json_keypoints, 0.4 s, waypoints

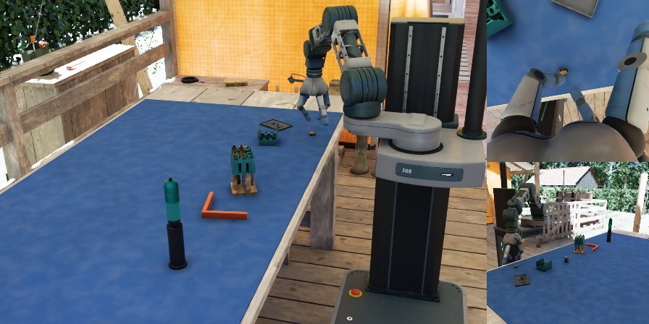R -362 -389 75, 0 0 -100, -54 84 1, 20, tips 0 -20 157, 124 0 138, 0 19 158, -124 0 139. Base. Camera 1767 15 823, -87 -28 -40, -30 95 -3
{"arm": {"points": [-361.1, -389.0, 195.3, -350.7, -405.4, 75.2, -372.4, -371.6, 75.4], "thumb": [0.0, -19.6, 157.3], "index": [124.0, 0.0, 138.1], "middle": [0.0, 19.5, 157.7], "ring": [-123.6, 0.0, 138.5]}, "base": [0.0, 0.0, 0.000]}

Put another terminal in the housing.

{"arm": {"points": [-356.6, -394.8, 165.0, -354.0, -414.2, 44.9, -359.2, -374.3, 45.1], "thumb": [0.0, -19.5, 158.1], "index": [123.7, 0.0, 138.7], "middle": [0.0, 19.1, 157.7], "ring": [-123.7, 0.0, 138.1]}, "base": [-0.1, 0.0, 0.000]}
